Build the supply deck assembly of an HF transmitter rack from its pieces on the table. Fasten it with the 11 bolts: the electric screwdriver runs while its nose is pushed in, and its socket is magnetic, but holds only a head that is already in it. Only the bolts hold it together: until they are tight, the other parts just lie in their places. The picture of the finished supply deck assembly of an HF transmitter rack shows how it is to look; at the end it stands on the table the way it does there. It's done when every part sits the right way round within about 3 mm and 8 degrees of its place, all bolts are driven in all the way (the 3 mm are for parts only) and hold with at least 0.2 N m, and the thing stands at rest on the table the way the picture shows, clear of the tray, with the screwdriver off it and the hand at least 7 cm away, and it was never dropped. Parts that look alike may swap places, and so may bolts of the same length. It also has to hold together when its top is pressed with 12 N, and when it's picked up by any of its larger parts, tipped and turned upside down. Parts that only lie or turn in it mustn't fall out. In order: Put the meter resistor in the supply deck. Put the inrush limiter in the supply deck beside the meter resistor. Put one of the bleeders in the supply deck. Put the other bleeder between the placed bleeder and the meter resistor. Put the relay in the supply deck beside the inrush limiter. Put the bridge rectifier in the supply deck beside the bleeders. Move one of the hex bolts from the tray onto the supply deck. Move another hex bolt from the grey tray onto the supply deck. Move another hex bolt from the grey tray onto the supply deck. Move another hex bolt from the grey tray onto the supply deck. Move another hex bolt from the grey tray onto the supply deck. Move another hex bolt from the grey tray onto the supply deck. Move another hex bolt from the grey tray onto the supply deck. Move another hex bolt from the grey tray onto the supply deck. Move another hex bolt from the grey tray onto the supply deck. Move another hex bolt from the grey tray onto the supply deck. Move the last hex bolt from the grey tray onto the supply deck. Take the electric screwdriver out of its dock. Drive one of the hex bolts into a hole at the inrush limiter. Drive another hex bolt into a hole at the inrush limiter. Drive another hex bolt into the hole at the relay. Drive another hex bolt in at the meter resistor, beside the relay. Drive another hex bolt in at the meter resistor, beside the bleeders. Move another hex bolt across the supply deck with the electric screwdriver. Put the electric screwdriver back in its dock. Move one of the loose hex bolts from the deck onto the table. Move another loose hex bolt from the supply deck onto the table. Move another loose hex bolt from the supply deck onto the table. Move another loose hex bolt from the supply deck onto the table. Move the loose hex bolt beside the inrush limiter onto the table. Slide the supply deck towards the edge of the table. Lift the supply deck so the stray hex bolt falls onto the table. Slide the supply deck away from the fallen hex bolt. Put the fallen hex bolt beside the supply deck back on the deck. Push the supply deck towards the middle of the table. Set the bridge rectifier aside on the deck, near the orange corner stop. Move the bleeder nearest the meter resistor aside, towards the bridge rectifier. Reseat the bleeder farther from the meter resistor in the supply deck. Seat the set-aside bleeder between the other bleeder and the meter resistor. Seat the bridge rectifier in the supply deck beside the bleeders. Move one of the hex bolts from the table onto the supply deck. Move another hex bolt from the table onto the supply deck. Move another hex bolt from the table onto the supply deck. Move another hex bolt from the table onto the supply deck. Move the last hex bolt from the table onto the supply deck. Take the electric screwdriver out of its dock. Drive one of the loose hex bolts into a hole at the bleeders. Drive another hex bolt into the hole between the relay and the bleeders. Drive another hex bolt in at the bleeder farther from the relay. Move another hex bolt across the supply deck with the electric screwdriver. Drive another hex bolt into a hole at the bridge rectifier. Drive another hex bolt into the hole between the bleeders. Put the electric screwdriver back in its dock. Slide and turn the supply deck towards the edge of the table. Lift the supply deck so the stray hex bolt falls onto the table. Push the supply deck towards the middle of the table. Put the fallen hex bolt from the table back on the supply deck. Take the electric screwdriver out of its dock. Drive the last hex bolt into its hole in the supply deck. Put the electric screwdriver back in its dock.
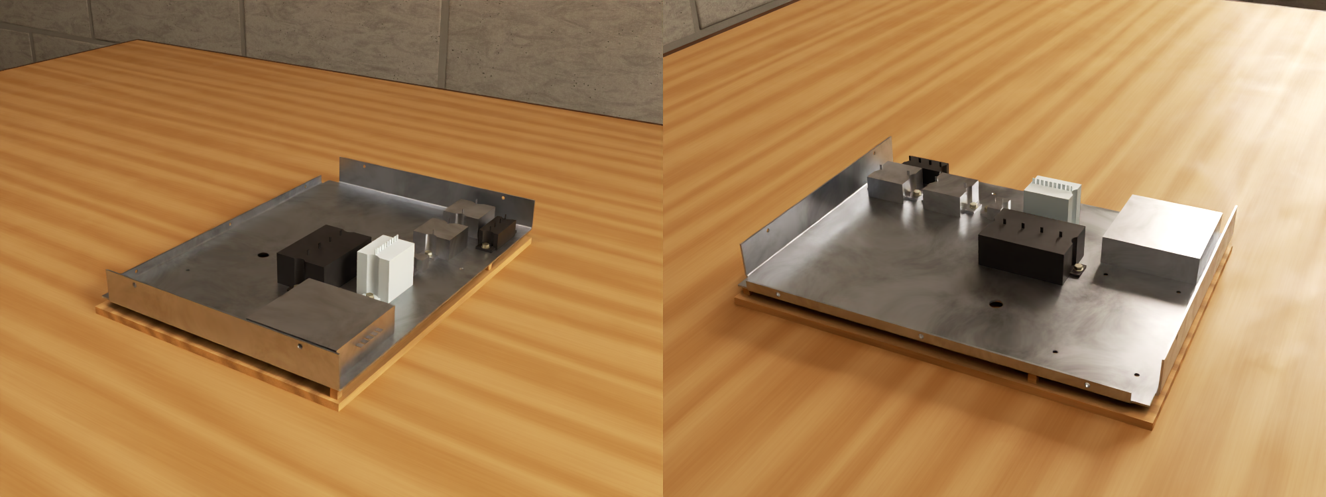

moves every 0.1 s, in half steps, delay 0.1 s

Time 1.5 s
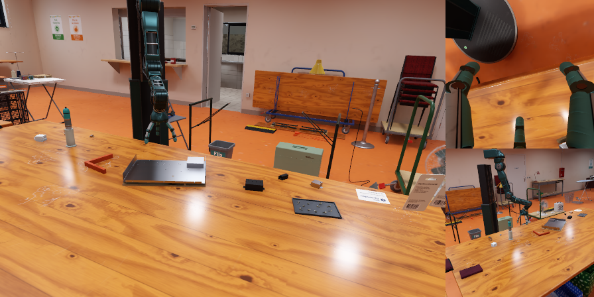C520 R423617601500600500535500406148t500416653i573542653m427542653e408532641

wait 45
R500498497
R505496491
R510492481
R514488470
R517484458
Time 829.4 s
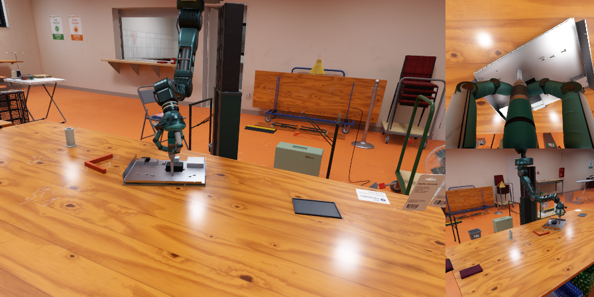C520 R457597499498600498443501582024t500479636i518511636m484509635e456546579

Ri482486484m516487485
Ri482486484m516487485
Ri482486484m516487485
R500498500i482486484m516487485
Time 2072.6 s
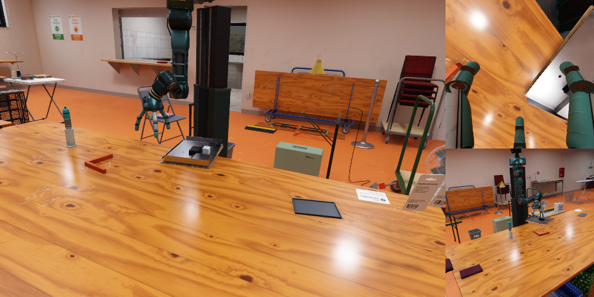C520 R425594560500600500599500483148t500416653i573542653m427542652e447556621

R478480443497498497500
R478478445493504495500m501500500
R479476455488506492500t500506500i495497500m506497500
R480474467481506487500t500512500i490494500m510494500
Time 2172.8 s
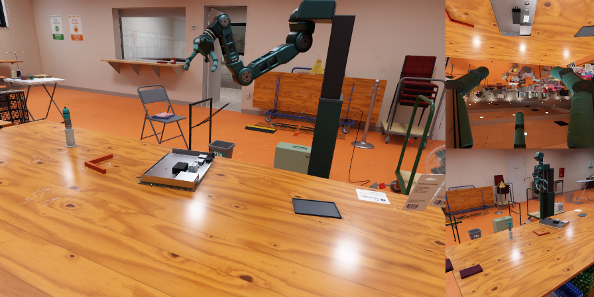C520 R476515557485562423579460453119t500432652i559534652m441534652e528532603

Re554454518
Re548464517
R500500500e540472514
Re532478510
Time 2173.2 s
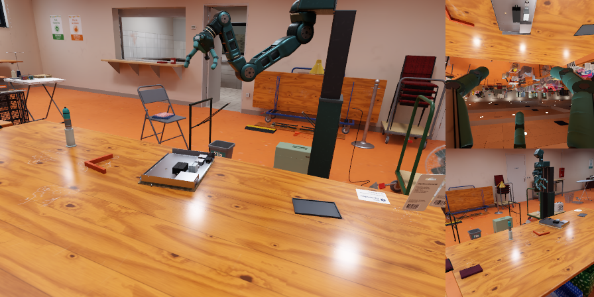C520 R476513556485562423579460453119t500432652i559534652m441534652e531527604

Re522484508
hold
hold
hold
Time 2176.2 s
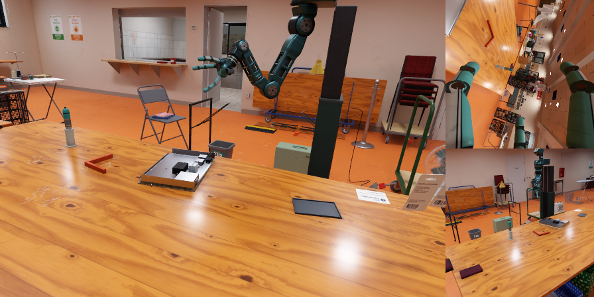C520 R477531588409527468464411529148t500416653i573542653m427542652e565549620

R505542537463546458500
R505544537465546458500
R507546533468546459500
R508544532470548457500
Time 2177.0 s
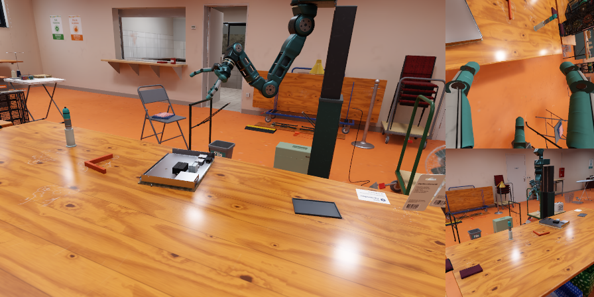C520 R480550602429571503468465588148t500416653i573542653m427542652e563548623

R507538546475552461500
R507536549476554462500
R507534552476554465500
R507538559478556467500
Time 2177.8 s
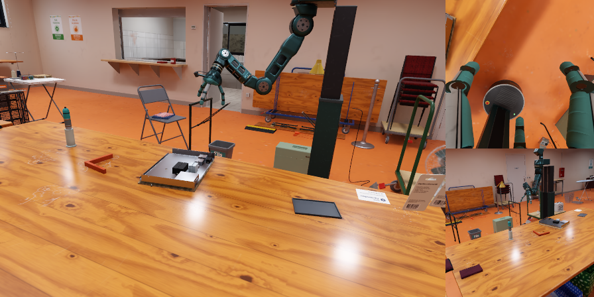C520 R485569625482598508539500592148t500416653i573542653m427542652e558546631

R519572570488562486500
R521576569491562489500
R522574570494564492500
R520572571496564495500
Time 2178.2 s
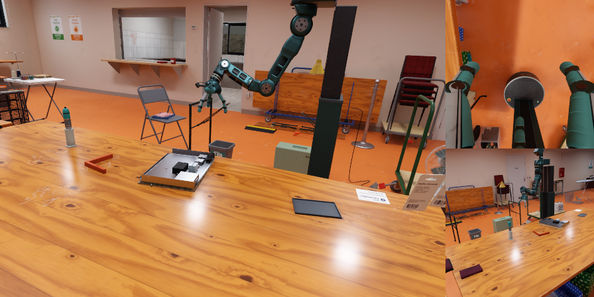C520 R489584640496600503576501565148t500416653i573542653m427542652e565549635

R518568571497562497500
R511556566499554498500
R508544556500544500500
R506530542501532502500
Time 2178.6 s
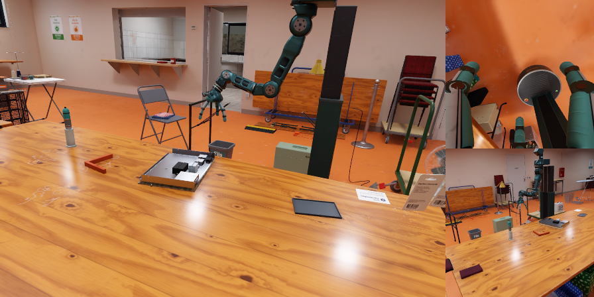C520 R493598654500600500597500526148t500416653i573542653m427542652e571551637

R506520526501520502500
hold
R500502503
hold
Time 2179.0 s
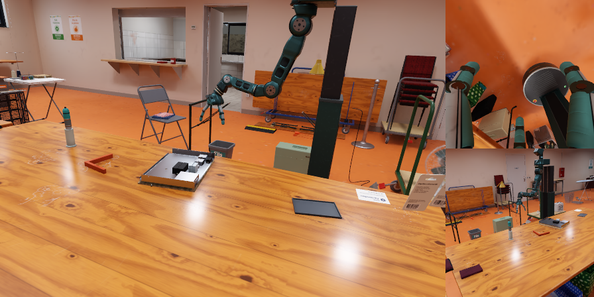C520 R494603661500600500600500509148t500416653i573542653m427542652e572551638

R500500500500500500500
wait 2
R499498498 B500500503
R498498491500498500500 B500500512
R494500477500494500500 B500500526
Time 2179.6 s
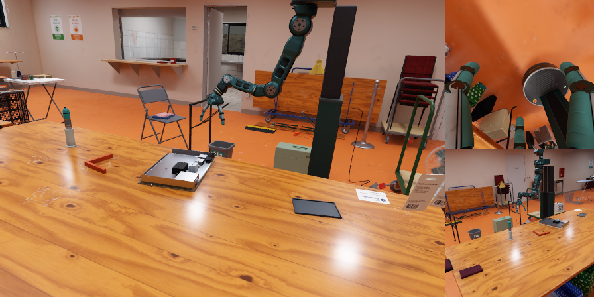C520 R494603661500600500600500509148t500416653i573542653m427542652e572551638

R490500459500490500500 B500500540
R486500449500488500500 B500500552
R489500449500490500500 B500500561
R493500454500490500500 B500500569
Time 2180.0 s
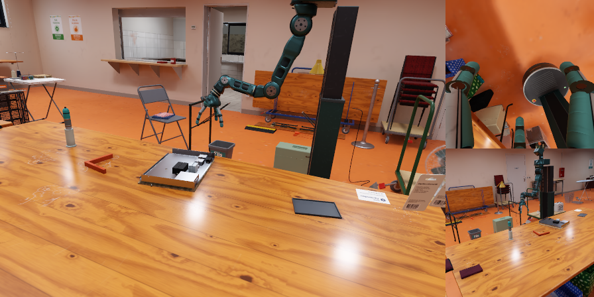C520 R489603640500600500597500526148t500416653i573542653m427542652e570551631

R499500462500492500500 B500500574
R501500470500494500500 B500500577
R502500480498496501500 B500500578
R501500489 B500500576
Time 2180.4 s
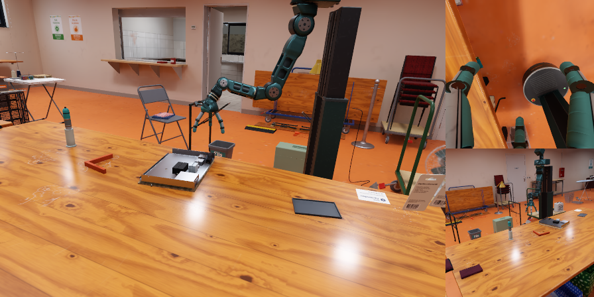C520 R488603605500600500586500551148t500416653i573542653m427542652e569551619

R502500499 B500500572
R498498510500502500500 B500500564
R494498521500504500500 B500500555
R489500530500506500500 B500500543
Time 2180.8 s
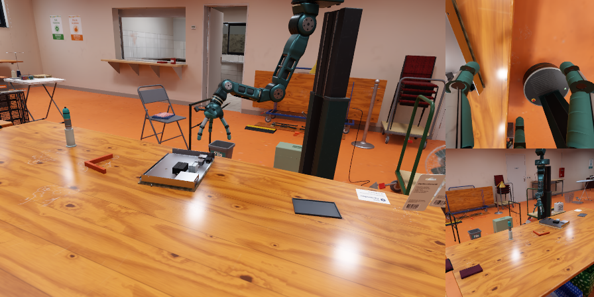C520 R495603577499600500573501568148t500416653i573542653m427542652e570551609

R486500540500508500500 B500500531
R482500547500510500500 B500500518
R481500549500512500500 B502500508
R485500541500510500500 B508500508
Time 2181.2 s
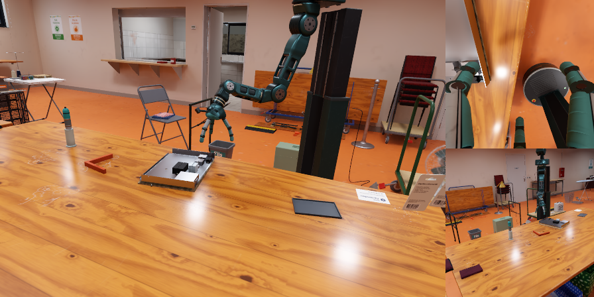C520 R496602573499600500570501571148t500416653i573542653m427542652e571551606

B518500516
R499502493500498500500 B528501527
R504504473502494499500 B538501537
R507504465502492499500 B547502545
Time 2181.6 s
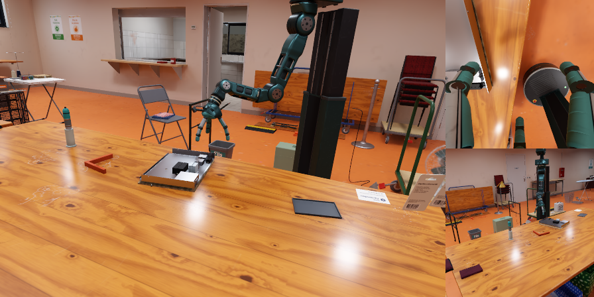C520 R491602571499600499570501572148t500416653i573542653m427542652e565551604

R510504465502492499500 B555503552
R514502470500492500500 B561503559
R512500477500494500500 B565504562
R512500483500496500500 B568504566
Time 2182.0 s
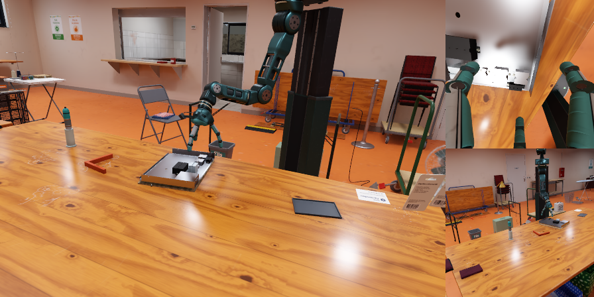C520 R482603539499600500554501584148t500416653i573542653m427542652e548551587

R510502484500496500500 B570504567
R508502491 B570504567
R505500496 B568505567
B565504564
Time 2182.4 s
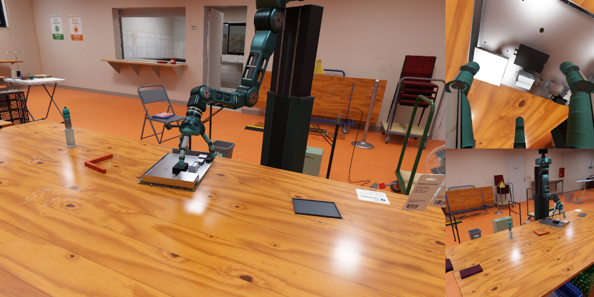C520 R475603502499600500533501594148t500416653i573542653m427542652e529551564

R500498503 B561504557
R491498508500504500500 B555503552
R483498511500506500500 B547503545
R482498515500506500500 B539502536
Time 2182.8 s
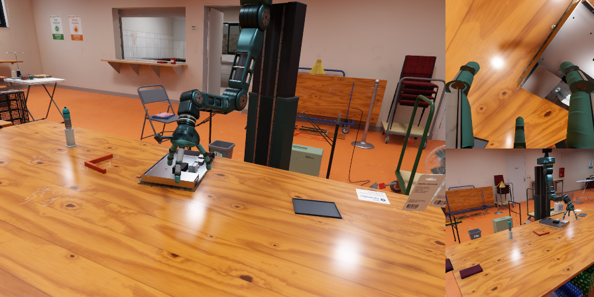C520 R473603470500600500517500599148t500416653i573542653m427542652e515551541

R480498519498506501500 B530501527
R474498522498508501500 B519501517
R471498524500508500500 B509501509
R472496523500508500500
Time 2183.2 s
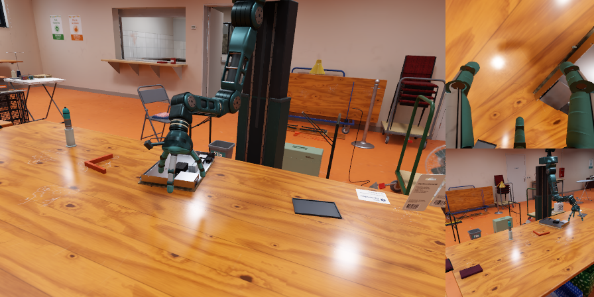C520 R469603457500600500513501599148t500416653i573542653m427542652e509551529

R477496519500508500500
R486498512
R493500504
hold
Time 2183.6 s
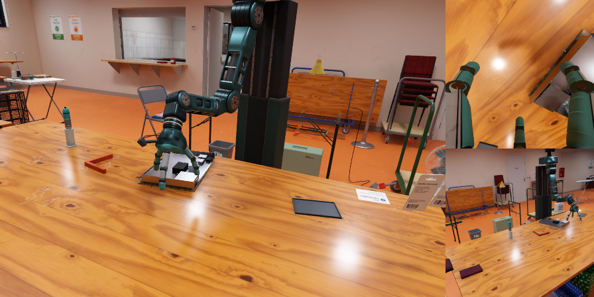C520 R464602460500600499518501598148t500416653i573542653m427542652e507551529

hold
R498500501
hold
hold
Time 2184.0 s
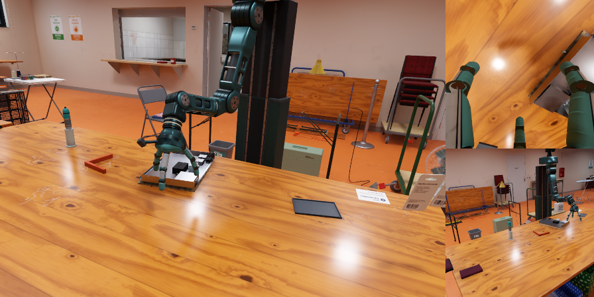C520 R464603460500600500518500598148t500416653i573542653m427542652e507551529

hold
B500500500
R498500501
R482502510500502500500
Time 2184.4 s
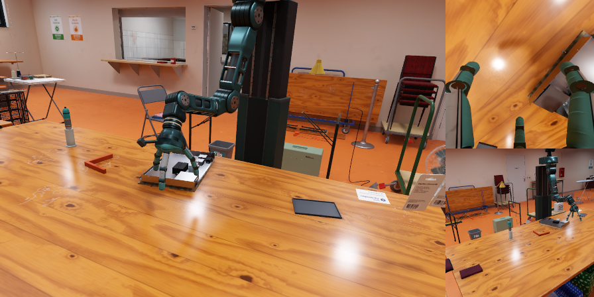C520 R464603460500600500518500598148t500416653i573542653m427542652e507551529

R461504519500506500500
R464502517500506500500
R482502507
R497500500
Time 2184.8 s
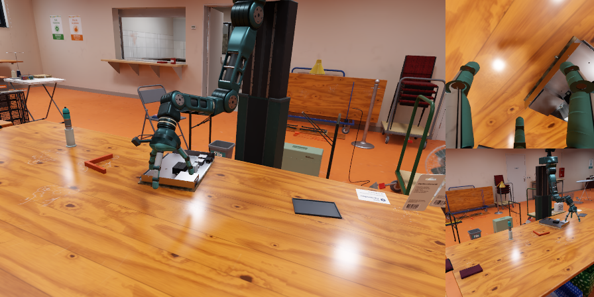C520 R458603463500600500521500598148t500416653i573542653m427542652e505551530

hold
hold
hold
hold
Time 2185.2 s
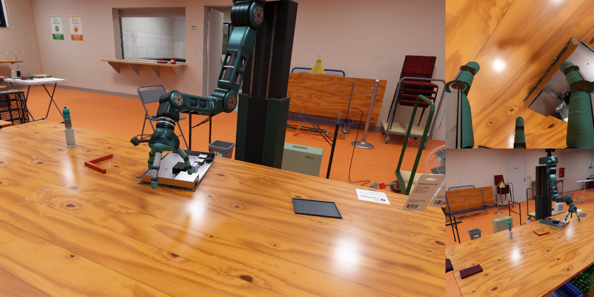C520 R458603463500600500521500598148t500416653i573542653m427542652e505551529

hold
hold
R500500500
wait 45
R500506500
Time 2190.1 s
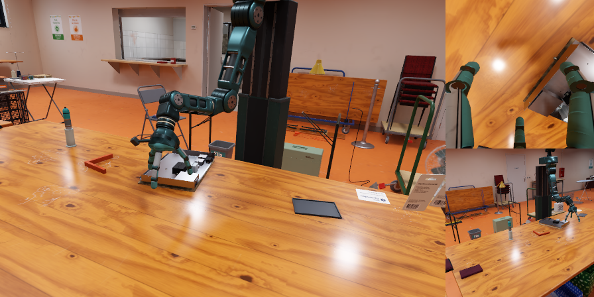C520 R458603463500600500521500598148t500416653i573542653m427542652e505551530

R500512500
R501520502
R504528502
R504536505
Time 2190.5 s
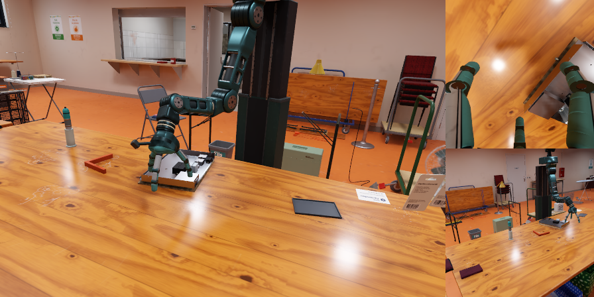C520 R458606463500600500521500598148t500416653i573542653m427542652e505551530

R502540506
R501538504
R501532502500502500500
R501524502
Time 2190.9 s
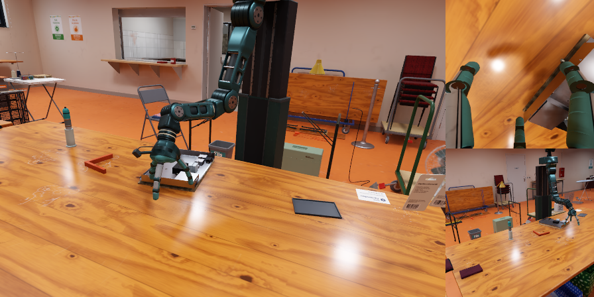C520 R458614464500600500521500598148t500416653i573542653m427542652e505551530

R500516503
R499510506
R501506507
R500502510
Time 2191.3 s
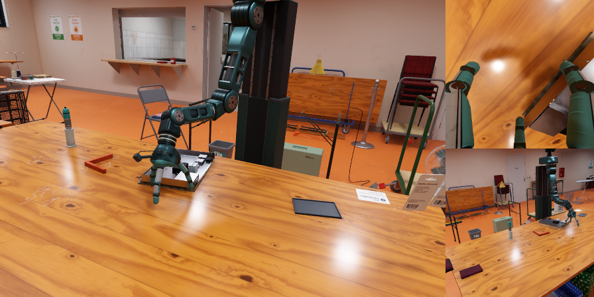C520 R458617465500600500522500598148t500416653i573542653m427542652e505551530

R502500512
R503500513
R504500515
R507502520
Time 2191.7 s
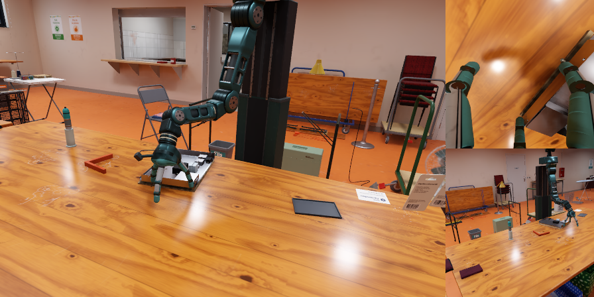C520 R458617466500600499521501598148t500416653i572541653m427542653e506552532

R509504529i502501499
R511504535503500500500i503502498
R512506539i505503498m497502499
R512506539i507504497m495503498
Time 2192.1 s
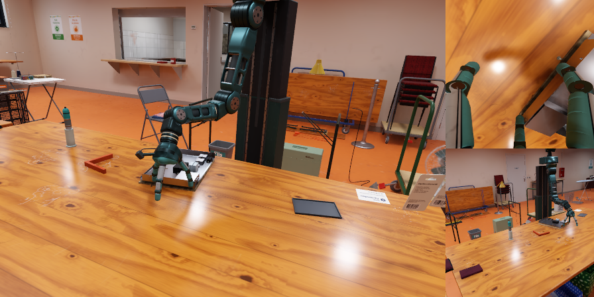C520 R459617468499600498521502598145t500416653i568539654m431540654e508553534

R512508539i509505497m493504498
R511508538i510506496m492504497
R510504534i510506496m492504497
R508504532i510506495m492505496
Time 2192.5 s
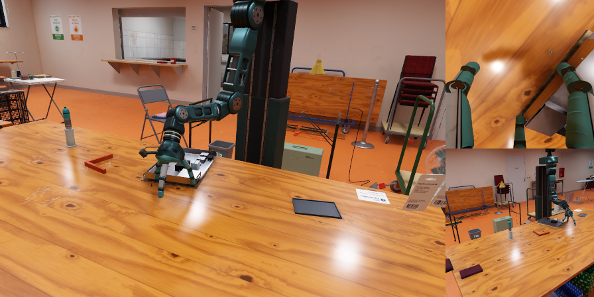C520 R460617474499600499521501598147t500416653i569540654m430540654e511554538

R507504530i510506495
R507504528i510506495m492505495
R506502526i510506494m492505495
R505502522m492505495
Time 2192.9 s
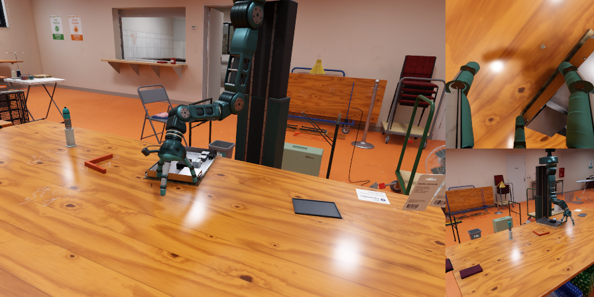C520 R461618478499600499521501598148t500416653i572541653m429541653e513554541

R504500517i510506495m492505496
hold
hold
hold
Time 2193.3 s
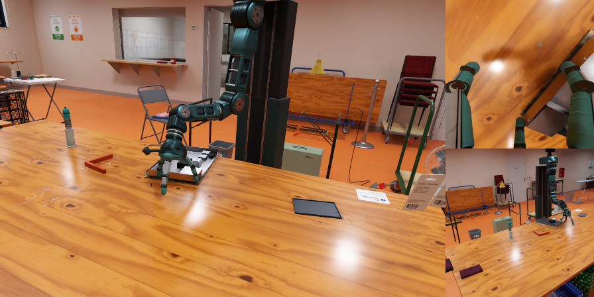C520 R461617479499600499521501598148t500416653i574543652m426542652e514555542

Ri507504496
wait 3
Rm494503498
hold
hold
Ri507504497
Rm495503497
hold
Ri506504496
hold
Ri506503497m495503498
Rm496502498
hold
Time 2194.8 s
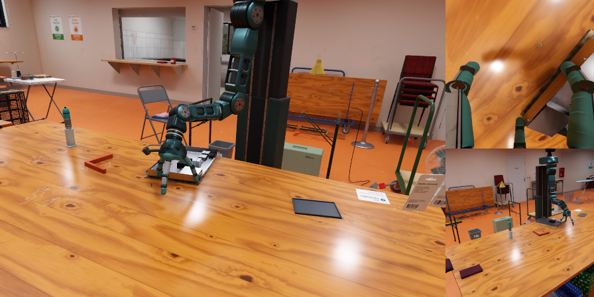C520 R461617479499600499521501598148t500416653i574543652m426543652e514555542

hold
Ri505503497
hold
hold
Ri505503498
Rm497502498
hold
hold
hold
Ri504502498m497502499
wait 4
Rm498501499
hold
Ri503502498
hold
hold
hold
Ri503502499
hold
hold
hold
Rm499501500
hold
hold
Ri502501499
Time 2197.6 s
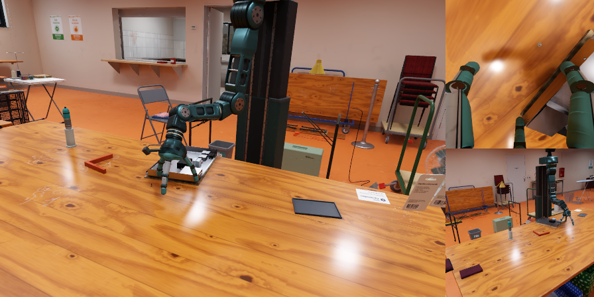C520 R461617479499600499521501598148t500416653i573542652m427542653e514555542

hold
Rm499501499
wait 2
R504502507
R503504503
R502504499
R498506491
R492508484
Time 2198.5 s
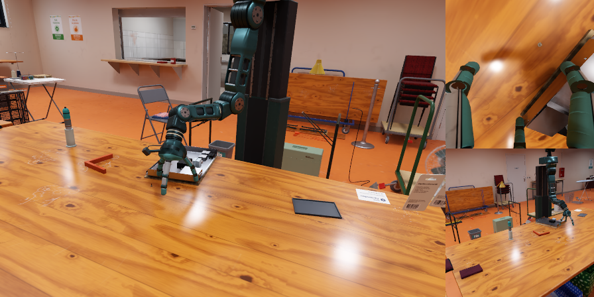C520 R461618479499600500521500598148t500416653i574543652m426543652e513555541

R486508477i499500500m501500500
R486510477
R488512479i498499501
R489510481
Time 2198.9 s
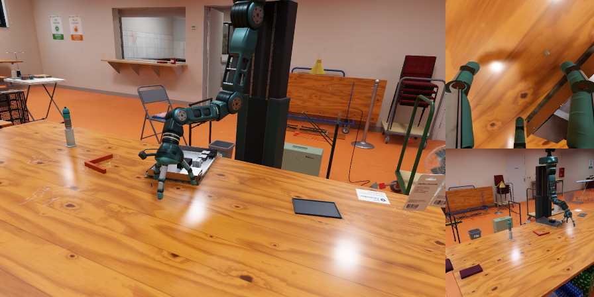C520 R459620475499600500521500598148t500416653i574543652m427542652e510554538

R492510484
R494508489
R496506493
R498504494
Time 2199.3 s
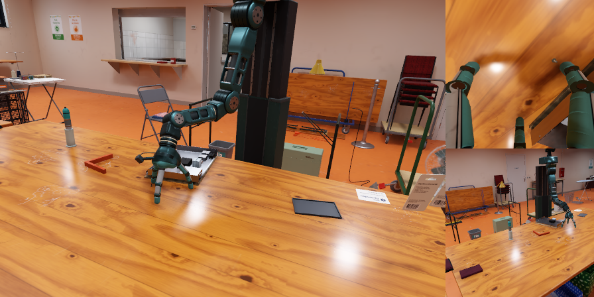C520 R457622472499600500521500598148t500416653i573542653m427542652e507553535

hold
hold
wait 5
R500498490
R496496477
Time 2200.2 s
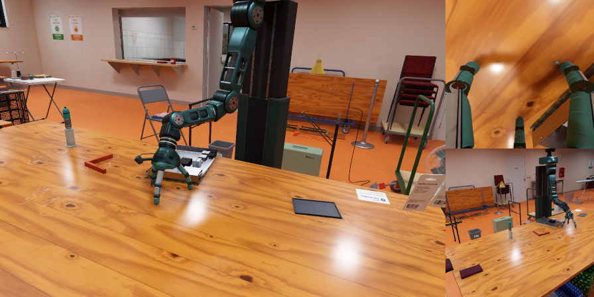C520 R457622471499600500521500598148t500416653i573542653m427542652e507552534

R495494475
R497492487
R499486498
R498476501
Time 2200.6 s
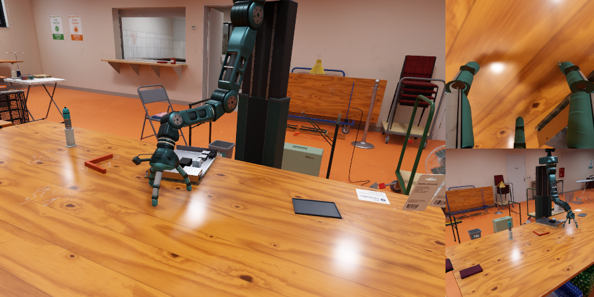C520 R456621467499600500521500598148t500416653i573542653m427542652e505551531

R497476505
R492484506
R486488512
R479486515
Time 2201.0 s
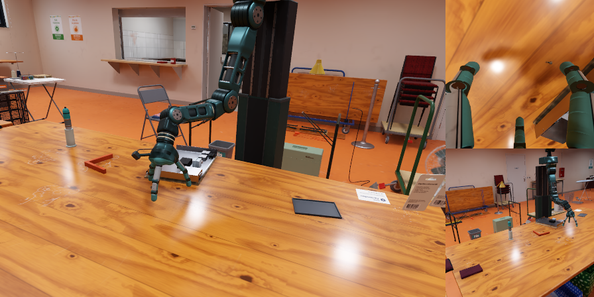C520 R456617468499600500521500598148t500416653i573542653m427542652e505552532

R471480521
R463476528
R459474532
R460474530
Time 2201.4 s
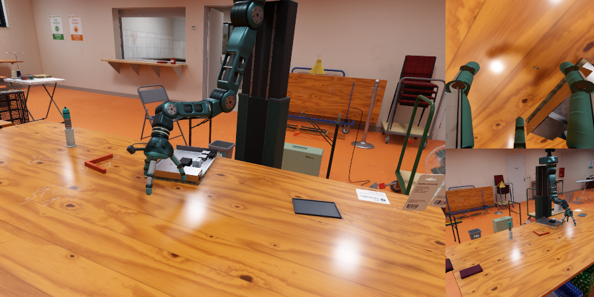C520 R450613472499600500521500598148t500416653i573542653m427542652e503551533

R465476527
R471478521
R479482515
R486490512
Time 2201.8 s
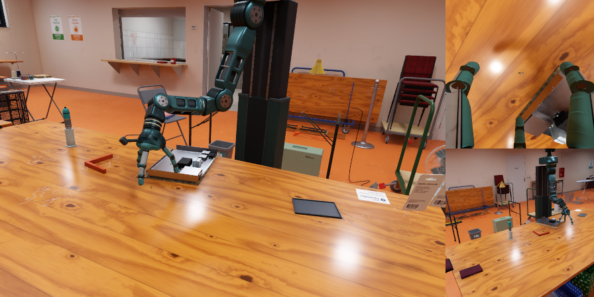C520 R442608478499600500521500598148t500416653i573542653m427542652e500551534

R492496506
R497500503
hold
R500500500
